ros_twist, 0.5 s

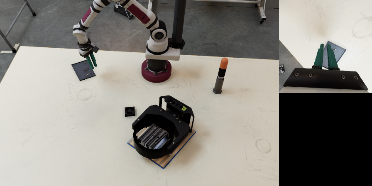R 50 -346 70, -4 18 -98, 77 -62 -15, 12. Camera 1338 30 1267, -68 -6 -73, -9 100 0

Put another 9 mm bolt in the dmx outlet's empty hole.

twist: {linear: {x: -0.153, y: -0.147, z: -0.036}, angular: {x: -0.15, y: -0.10, z: 0.23}}
gripper: {position: 0.012}
